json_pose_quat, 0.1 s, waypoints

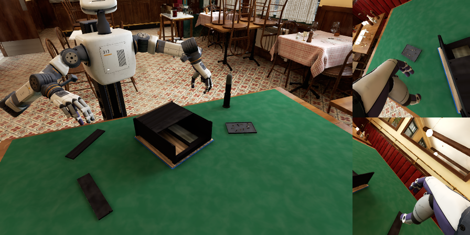R 558 -341 1021, 48 13 -87, 84 23 50, 69, tips 15 5 124, 24 89 125, 6 89 125, -10 40 66, -21 40 60. L 563 253 956, -19 -8 -98, -89 -40 21, 57, tips 15 -10 124, 24 -83 126, 6 -83 126, -10 -40 66, -21 -40 59. Base. Camera 1276 -469 1441, -66 51 -55, 63 77 -4
{"right": {"position": [0.558, -0.341, 1.021], "rotation": [0.155, 0.587, 0.768, 0.205], "gripper": 0.069, "thumb": [0.015, 0.005, 0.124], "index": [0.024, 0.089, 0.125], "middle": [0.006, 0.089, 0.125], "ring": [-0.010, 0.040, 0.066], "little": [-0.021, 0.040, 0.060]}, "left": {"position": [0.563, 0.253, 0.956], "rotation": [0.087, 0.835, -0.540, -0.059], "gripper": 0.057, "thumb": [0.015, -0.010, 0.124], "index": [0.024, -0.083, 0.126], "middle": [0.006, -0.083, 0.126], "ring": [-0.010, -0.040, 0.066], "little": [-0.021, -0.040, 0.059]}, "base": [0.000, 0.000, 0.000]}

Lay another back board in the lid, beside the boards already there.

{"right": {"position": [0.559, -0.340, 1.022], "gripper": 0.067, "thumb": [0.015, 0.007, 0.124], "index": [0.024, 0.087, 0.125], "middle": [0.006, 0.087, 0.125], "little": [-0.021, 0.040, 0.059]}, "left": {"gripper": 0.058, "index": [0.024, -0.082, 0.126], "middle": [0.006, -0.082, 0.126], "ring": [-0.010, -0.041, 0.066], "little": [-0.020, -0.040, 0.057]}}
